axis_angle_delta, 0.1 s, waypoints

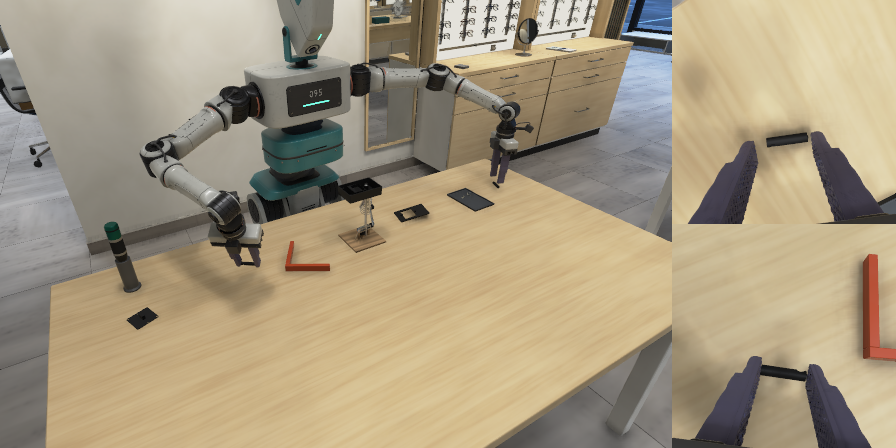R 382 -391 62, -34 25 -91, 62 78 -2, 44. L 417 645 39, 0 0 -100, 90 -44 0, 53. Base. Camera 1342 -708 784, -71 46 -53, 56 83 -3

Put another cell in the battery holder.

right position: 2.6 5.3 4.7; rotation: -0.27 0.01 -0.96 6.8; gripper: 4.2
left position: 0.0 0.0 0.0; rotation: -0.25 -0.62 0.75 0.2
base: 0.0 0.0 0.0
